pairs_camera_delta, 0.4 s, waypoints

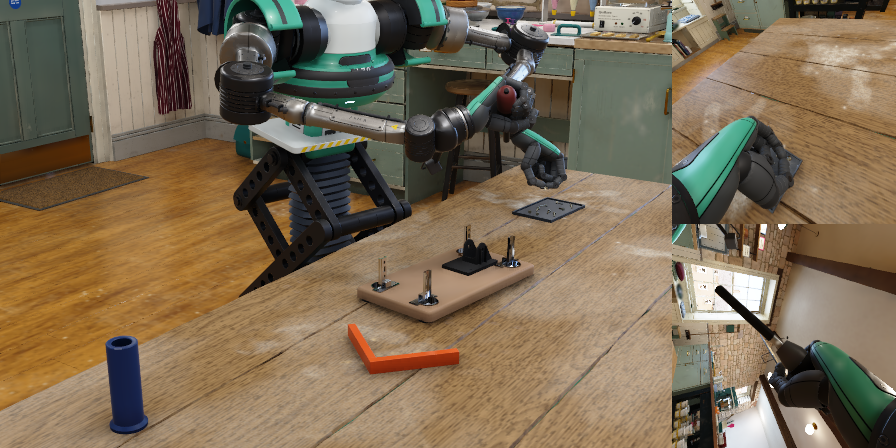R 352 -185 1537, 97 19 -12, 23 -85 47, 0, tips 35 62 103, 20 36 70, 5 35 71, -9 30 68, -22 29 67. L 441 -69 1925, -5 99 -13, -97 -8 -22, 0, tips 18 -40 106, 19 -53 107, 6 -43 67, -10 -42 60, -21 -40 54. Base. Camera 594, -1 -95 -31

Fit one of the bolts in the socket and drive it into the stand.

R: position x=+0 y=-1 z=+0 rotation rx=+0.1 ry=-0.1 rz=+0.3 thumb thumb_x=-1 thumb_y=+3 thumb_z=-1 index index_x=+0 index_y=+9 index_z=-11 middle middle_x=+0 middle_y=+6 middle_z=-18 ring ring_x=-1 ring_y=+10 ring_z=-19 little little_x=+0 little_y=+9 little_z=-23 | L: position x=-30 y=-7 z=-77 rotation rx=-22.1 ry=+17.5 rz=-4.3 thumb thumb_x=+0 thumb_y=-1 thumb_z=+0 index index_x=+0 index_y=+1 index_z=-1 middle middle_x=+0 middle_y=+0 middle_z=+0 ring ring_x=+0 ring_y=+0 ring_z=+0 little little_x=+0 little_y=+0 little_z=+0 | base forward=+0 left=+0 turn_left=+0.0
